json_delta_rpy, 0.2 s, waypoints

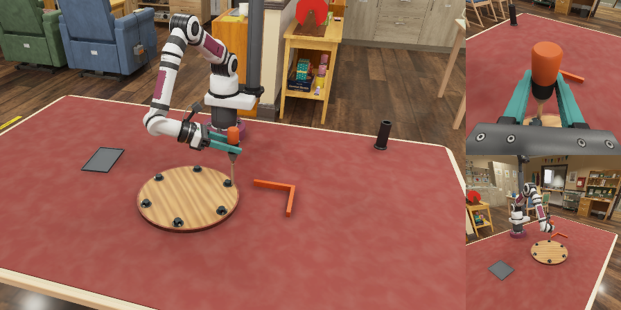R 325 136 157, -35 86 -37, 93 38 0, 35. Camera 1225 368 724, -81 -22 -54, -27 96 1

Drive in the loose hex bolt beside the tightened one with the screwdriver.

{"arm": {"position": {"x": 1.2, "y": -0.7, "z": -0.9}, "rotation": {"roll": -0.3, "pitch": -0.1, "yaw": 0.0}, "grip": 0.31}}
